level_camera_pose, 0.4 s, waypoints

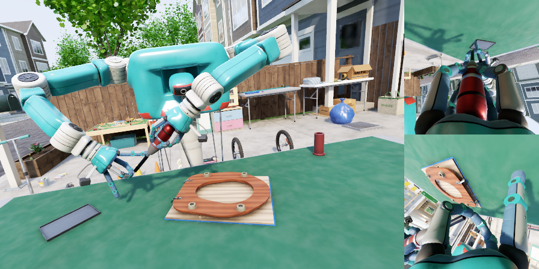R -252 267 619, 69 71 15, -22 1 98, 0, tips 0 -5 111, 85 0 118, 0 6 111, -84 0 118. L -150 167 613, -76 65 7, 26 41 -88, 24, tips 0 19 121, 18 0 122, 0 -18 122, -19 0 122. Base. Camera 382, -3 25 97, 99 12 0
R437567405569571515478501598000t500500500i500500500m500500500r500500500 L462542403424565507526541412024t500500500i500500500m500500500r500500500 B500500500

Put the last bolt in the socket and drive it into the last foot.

Rt500505497i500500499m500491493 L461543403424565507526541412009t500475483i464499472m498536470r536499471
